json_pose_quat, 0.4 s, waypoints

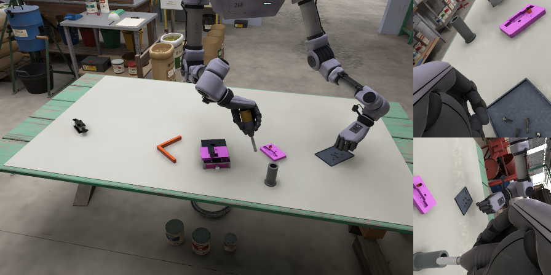R 438 -139 237, 48 22 -85, -26 96 10, 19, tips 15 29 124, 22 64 126, 5 62 125, -12 55 122, -30 57 109. L 458 297 60, 0 0 -100, -19 98 0, 0, tips 12 -48 106, 21 -46 108, 5 -43 74, -11 -40 66, -27 -38 59. Base. Camera 1241 -557 827, -78 25 -58, 30 96 1
{"right": {"position": [0.438, -0.139, 0.237], "rotation": [0.262, -0.112, 0.955, 0.084], "gripper": 0.019, "thumb": [0.015, 0.029, 0.124], "index": [0.022, 0.064, 0.126], "middle": [0.005, 0.062, 0.125], "ring": [-0.012, 0.055, 0.122], "little": [-0.030, 0.057, 0.109]}, "left": {"position": [0.458, 0.297, 0.060], "rotation": [0.001, -0.096, 0.995, 0.002], "gripper": 0.000, "thumb": [0.012, -0.048, 0.106], "index": [0.021, -0.046, 0.108], "middle": [0.005, -0.043, 0.074], "ring": [-0.011, -0.040, 0.066], "little": [-0.027, -0.038, 0.059]}, "base": [0.000, 0.000, 0.000]}

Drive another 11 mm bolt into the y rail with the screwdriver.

{"right": {"position": [0.438, -0.140, 0.238], "rotation": [0.257, -0.108, 0.957, 0.083], "gripper": 0.004, "thumb": [0.021, 0.068, 0.106], "index": [0.020, 0.035, 0.113], "middle": [0.004, 0.051, 0.120], "ring": [-0.012, 0.056, 0.122]}, "left": {"position": [0.458, 0.295, 0.060], "rotation": [0.003, -0.097, 0.995, 0.000], "thumb": [0.015, -0.044, 0.108], "index": [0.021, -0.050, 0.110], "middle": [0.005, -0.044, 0.074], "ring": [-0.011, -0.041, 0.065]}, "base": [0.000, -0.002, -0.171]}
